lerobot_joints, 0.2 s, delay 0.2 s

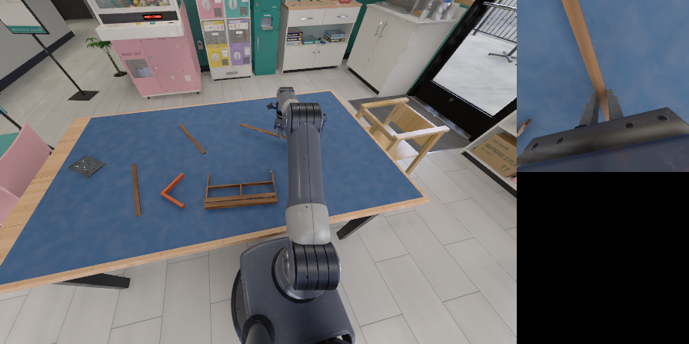R joints 11 69 34 0 77 -65, 699 -129 57, 0 0 -100, 80 -60 0, 18. Torso joints 430. Base. Camera 14 138 687, 59 -12 -80, -20 -98 0
{"j1.pos": 11.5, "j2.pos": 68.6, "j3.pos": 34.2, "j4.pos": 0.1, "j5.pos": 76.6, "j6.pos": -64.9, "grip.pos": 16, "t1.pos": 430.1, "forward.pos": 0.0, "left.pos": 0.0, "turn_left.pos": 0.0}

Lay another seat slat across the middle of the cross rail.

{"j1.pos": 8.9, "j2.pos": 54.9, "j3.pos": 59.4, "j4.pos": 1.1, "j5.pos": 68.7, "j6.pos": -71.1, "grip.pos": 12, "t1.pos": 430.0, "forward.pos": 0.0, "left.pos": -0.2, "turn_left.pos": 0.0}
